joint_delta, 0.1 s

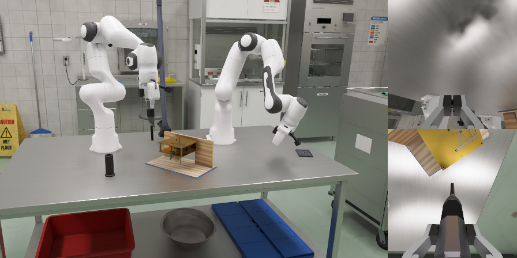R joints 16 -22 13 142 6 54 -74, 442 -146 331, 7 3 -100, 98 17 7, 33. L joints -70 19 36 139 -16 54 26, 385 571 81, -39 -22 -89, 69 -71 -13, 2. Camera 2079 -364 663, -93 25 -26, 25 97 2

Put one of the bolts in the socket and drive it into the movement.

R527528534461499494518467 L530511535476546591503502
